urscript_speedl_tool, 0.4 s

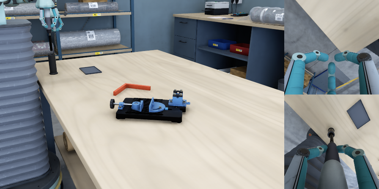R -510 166 1562, 1 100 3, 73 1 -68, 20, tips 0 -20 146, 16 11 146, -14 7 145. L -577 240 1891, -1 100 0, 30 0 -95, 17, tips 0 16 133, 15 -9 133, -14 -8 133. Base. Camera 438, 0 34 94, 100 1 0

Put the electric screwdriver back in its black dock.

speedl(in_tool([-0.004, -0.007, 0.049, 0.00, 0.00, 0.00]), a=5) # right
rq_move(245) # right
set_thumb([0.000, 0.000, 0.000]) # right
set_index([0.000, 0.000, 0.000]) # right
set_middle([0.000, 0.000, 0.000]) # right
speedl(in_tool([0.000, 0.000, 0.000, 0.00, 0.00, 0.00]), a=5) # left
rq_move(225) # left
set_thumb([0.000, 0.000, 0.000]) # left
set_index([0.000, 0.000, 0.000]) # left
set_middle([0.000, 0.000, 0.000]) # left
set_base([0.000, 0.000, 0.000])
